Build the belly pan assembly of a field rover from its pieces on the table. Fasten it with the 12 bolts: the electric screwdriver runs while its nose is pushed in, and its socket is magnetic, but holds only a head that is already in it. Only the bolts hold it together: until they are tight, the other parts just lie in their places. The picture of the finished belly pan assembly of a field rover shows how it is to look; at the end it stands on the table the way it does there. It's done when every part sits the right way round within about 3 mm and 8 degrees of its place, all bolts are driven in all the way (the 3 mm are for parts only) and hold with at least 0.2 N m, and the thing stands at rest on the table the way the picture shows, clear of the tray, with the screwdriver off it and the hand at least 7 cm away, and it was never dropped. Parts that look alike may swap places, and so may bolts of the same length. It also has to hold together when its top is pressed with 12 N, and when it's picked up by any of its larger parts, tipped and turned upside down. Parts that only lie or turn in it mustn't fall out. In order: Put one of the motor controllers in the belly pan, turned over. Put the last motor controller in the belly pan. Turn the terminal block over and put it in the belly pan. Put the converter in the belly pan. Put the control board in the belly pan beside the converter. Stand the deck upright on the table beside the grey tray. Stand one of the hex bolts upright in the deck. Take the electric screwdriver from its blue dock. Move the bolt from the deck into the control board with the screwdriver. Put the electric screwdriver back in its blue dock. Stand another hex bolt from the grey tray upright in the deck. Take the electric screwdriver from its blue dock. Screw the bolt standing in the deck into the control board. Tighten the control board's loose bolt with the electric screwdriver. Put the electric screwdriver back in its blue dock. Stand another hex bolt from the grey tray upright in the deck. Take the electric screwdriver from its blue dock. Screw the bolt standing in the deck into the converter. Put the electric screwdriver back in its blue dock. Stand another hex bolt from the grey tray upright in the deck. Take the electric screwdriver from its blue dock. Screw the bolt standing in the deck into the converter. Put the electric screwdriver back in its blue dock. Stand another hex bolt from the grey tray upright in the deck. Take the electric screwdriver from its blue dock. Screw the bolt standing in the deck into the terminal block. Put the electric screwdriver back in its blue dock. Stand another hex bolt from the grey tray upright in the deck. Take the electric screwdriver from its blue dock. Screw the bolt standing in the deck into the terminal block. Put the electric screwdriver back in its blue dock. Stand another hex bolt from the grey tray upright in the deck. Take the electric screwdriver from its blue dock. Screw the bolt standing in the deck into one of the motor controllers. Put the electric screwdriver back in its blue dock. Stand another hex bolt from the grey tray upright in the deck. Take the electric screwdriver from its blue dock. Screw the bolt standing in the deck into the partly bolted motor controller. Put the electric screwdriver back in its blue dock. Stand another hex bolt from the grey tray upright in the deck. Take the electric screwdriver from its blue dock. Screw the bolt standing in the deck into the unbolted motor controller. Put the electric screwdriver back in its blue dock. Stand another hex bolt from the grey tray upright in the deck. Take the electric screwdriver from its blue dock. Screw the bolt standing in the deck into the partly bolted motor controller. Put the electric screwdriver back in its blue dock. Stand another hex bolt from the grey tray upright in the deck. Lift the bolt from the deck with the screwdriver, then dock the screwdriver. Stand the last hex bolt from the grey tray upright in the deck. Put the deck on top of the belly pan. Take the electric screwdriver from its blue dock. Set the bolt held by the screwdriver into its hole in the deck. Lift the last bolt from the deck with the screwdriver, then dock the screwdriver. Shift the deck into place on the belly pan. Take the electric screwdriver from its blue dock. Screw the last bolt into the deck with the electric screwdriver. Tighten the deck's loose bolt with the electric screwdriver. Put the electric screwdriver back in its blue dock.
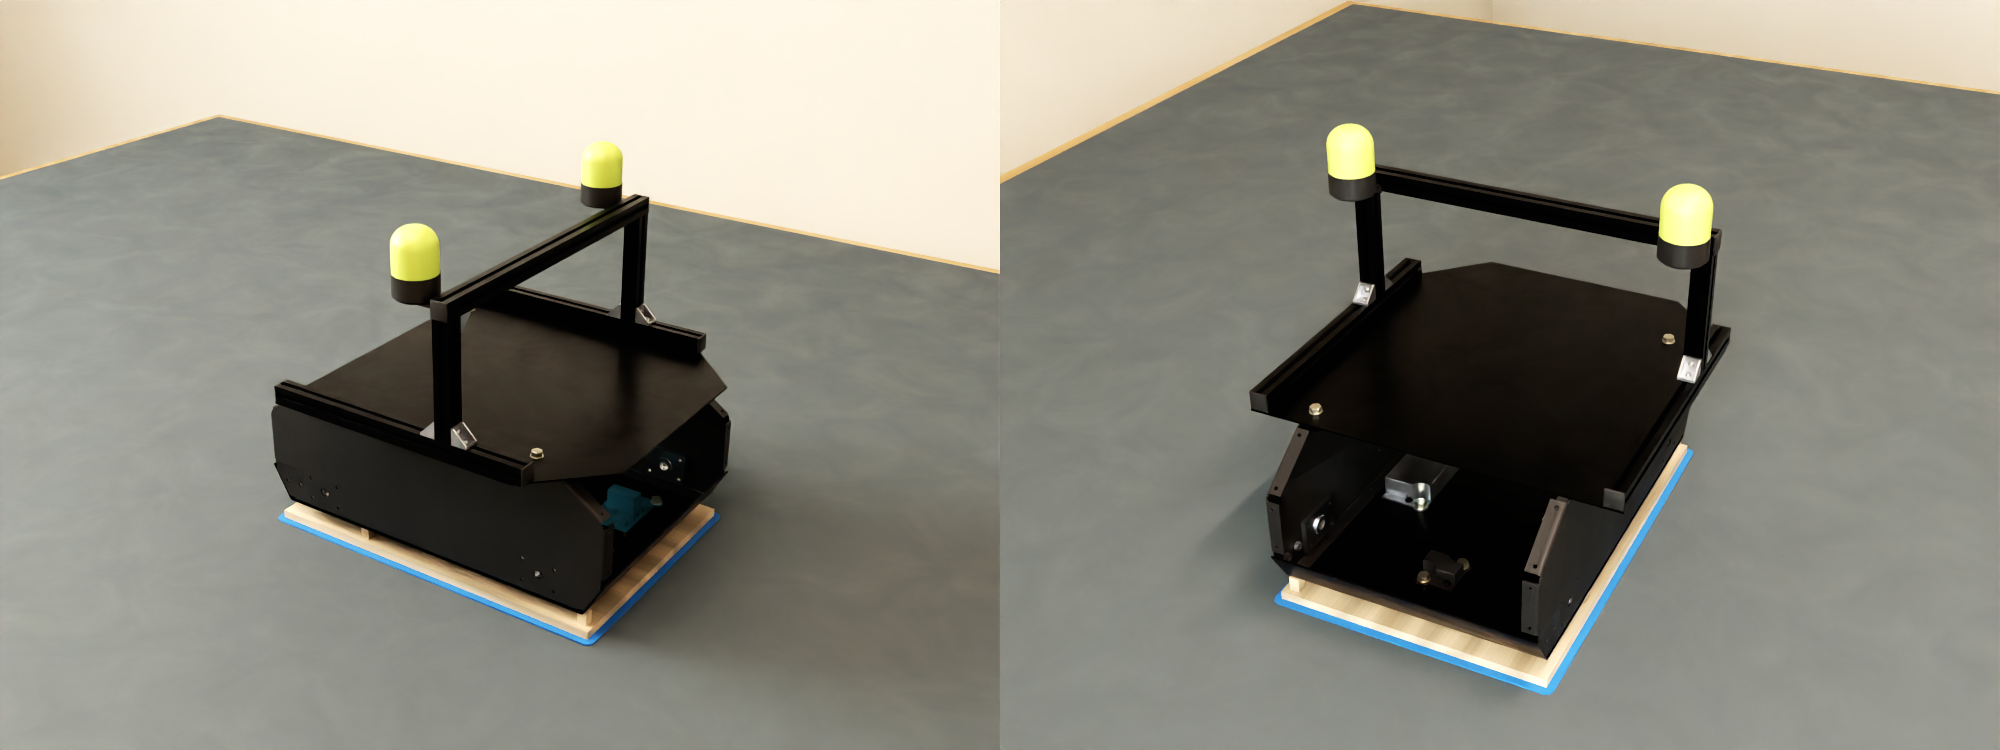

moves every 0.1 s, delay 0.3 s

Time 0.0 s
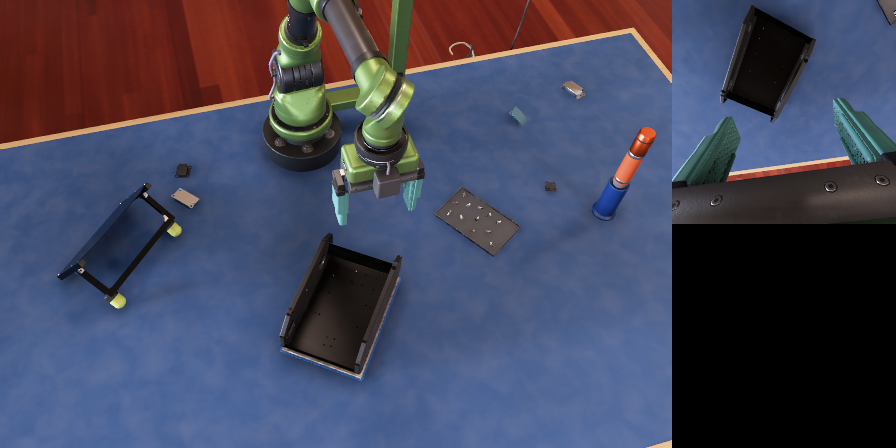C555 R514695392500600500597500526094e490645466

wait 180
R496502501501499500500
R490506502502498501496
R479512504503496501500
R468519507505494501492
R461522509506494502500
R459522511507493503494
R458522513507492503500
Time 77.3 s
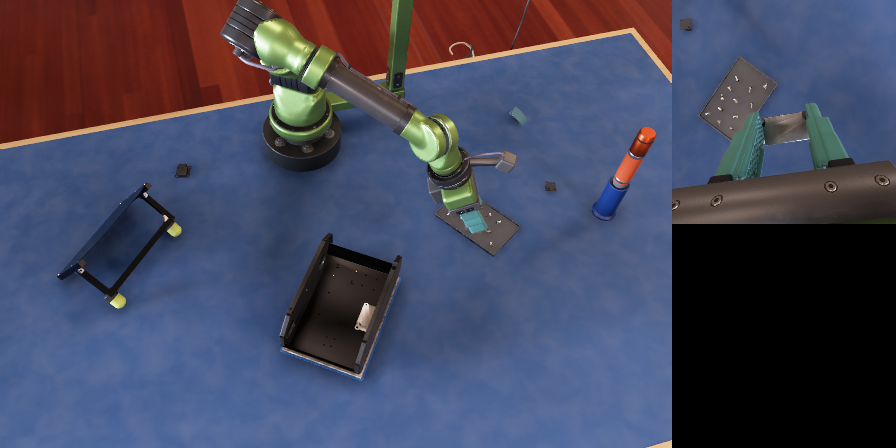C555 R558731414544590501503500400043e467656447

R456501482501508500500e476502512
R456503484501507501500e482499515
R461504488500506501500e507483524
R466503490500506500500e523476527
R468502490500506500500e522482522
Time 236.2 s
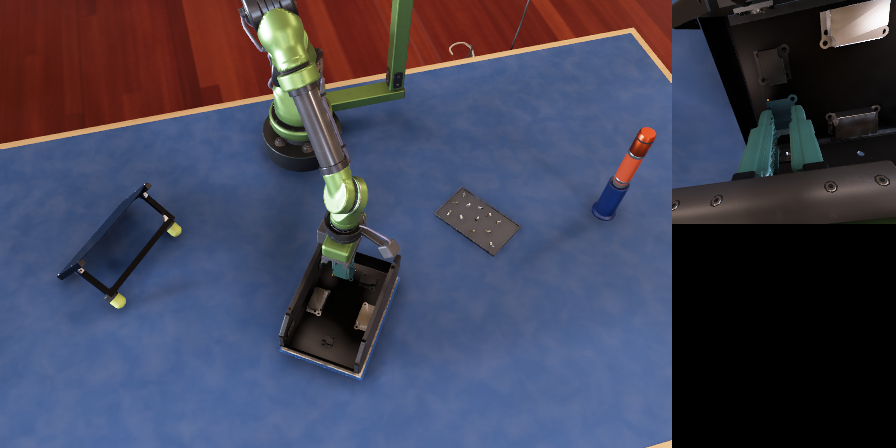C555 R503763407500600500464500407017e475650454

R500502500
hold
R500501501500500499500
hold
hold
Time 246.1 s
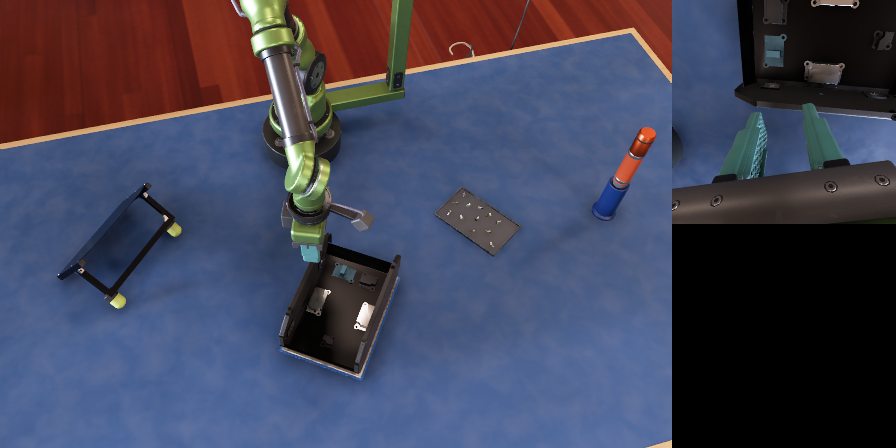C555 R487740405501599513491513401041e470645465

R453493500510478502503
R452492501510479504500
R451492503509479504503
R451492505509479505500
R452492507509479506503
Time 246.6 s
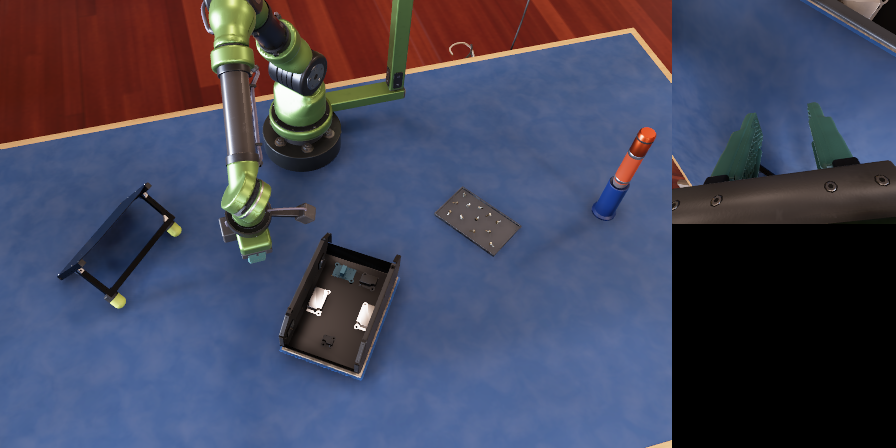C555 R461736405490595530530531410047e461650459

R453491507508479506500
R452491508507479506503
R451491509507479507500
R453491510506480507503e505494508
R456491510505482507500
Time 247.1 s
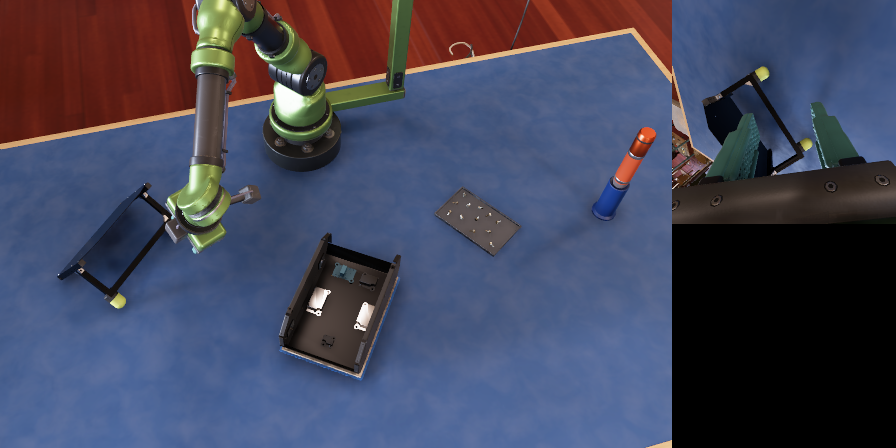C555 R434731408468588536558548434056e459651458

R465493508504485507500
R475494505502489505500
R486496503501493503500
hold
R499500500500500500504
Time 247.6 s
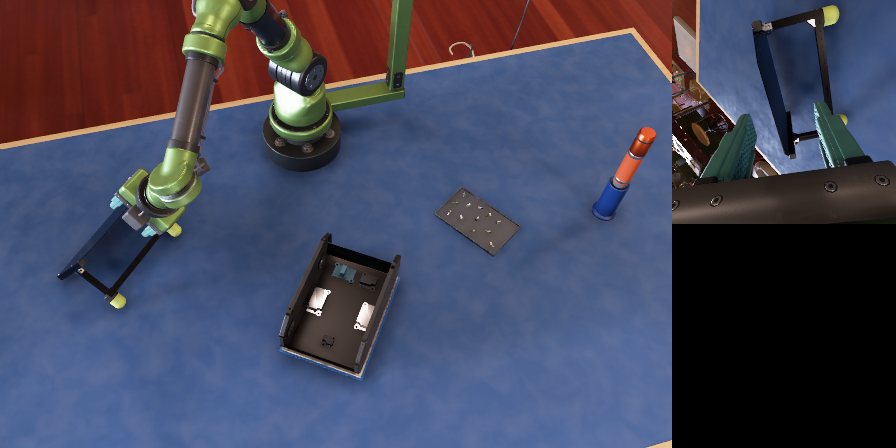C555 R411727413447579531569562461059e460649463

hold
hold
R501500500500500500497
hold
hold
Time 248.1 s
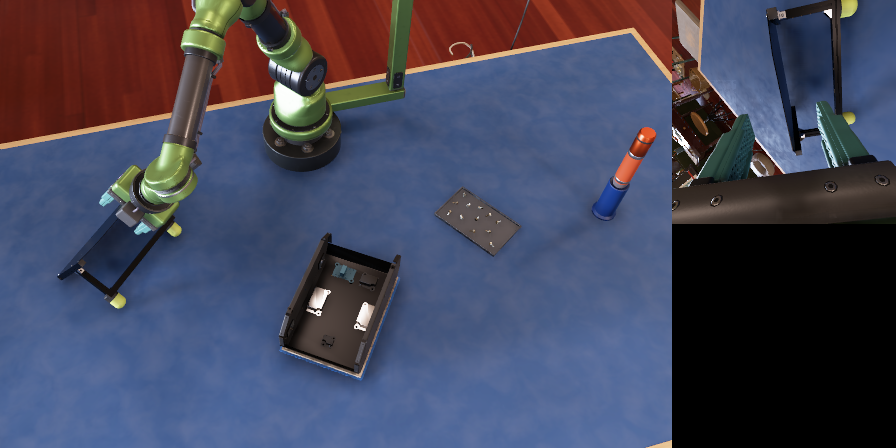C555 R409726413444578529569563464063e460648464

hold
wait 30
R499501500500500500489
R498502500e503500497
R497504501501500500469
R496506502
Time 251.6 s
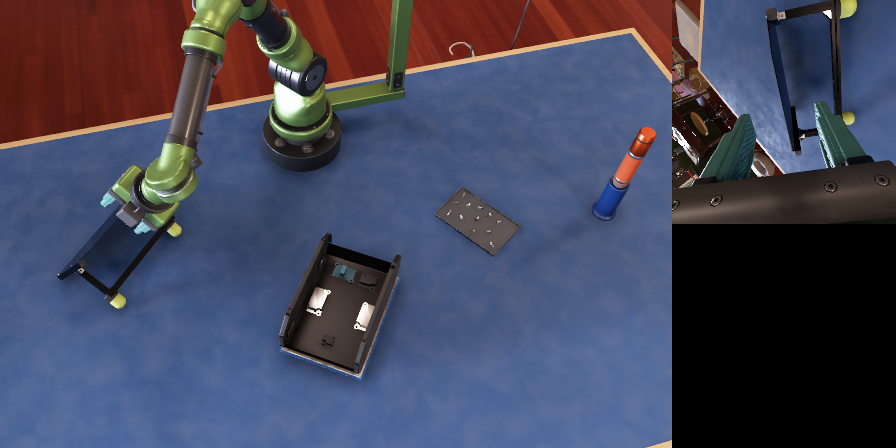C555 R409726413444578529569563464060e460648464

R494509504500500500485
R493511504
R492511504
R491511504e499502496
R492511504
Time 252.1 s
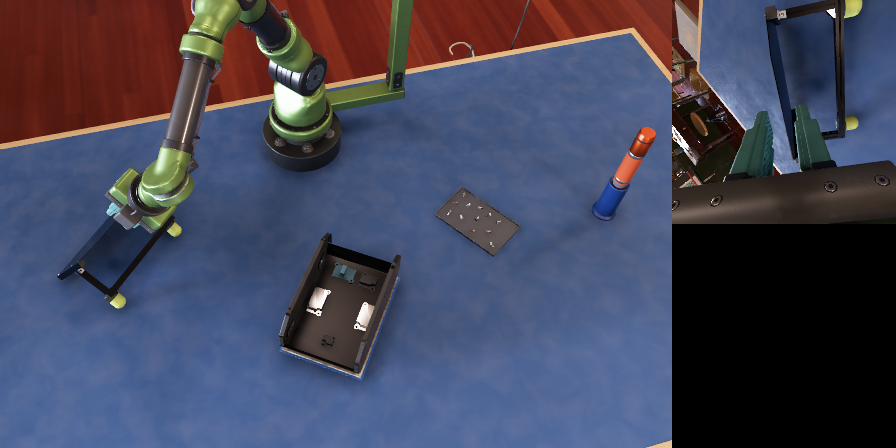C555 R406730414444578529569563465025e460648463

R495509503
R496505503
R498502501
hold
hold
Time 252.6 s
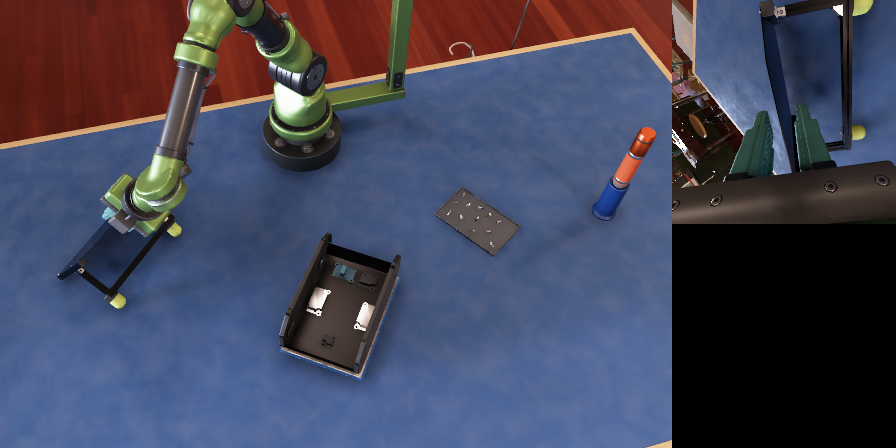C555 R403735416444578529569563465025e458650462

R500500500500499500475
hold
hold
hold
hold
hold
